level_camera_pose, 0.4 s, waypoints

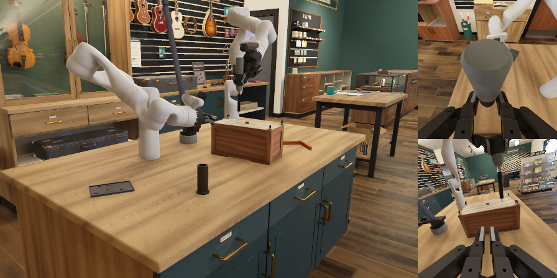R 10 235 1282, 56 19 81, 79 18 -59, 8. L 131 87 1368, -43 64 -63, -82 1 57, 30. Camera 464, 0 24 97, 100 -1 0
R503559570556519581579518441008 L533522592457564437418501557030

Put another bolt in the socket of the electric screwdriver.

R494564561553537577556553436009 L564531598452564440422501563000
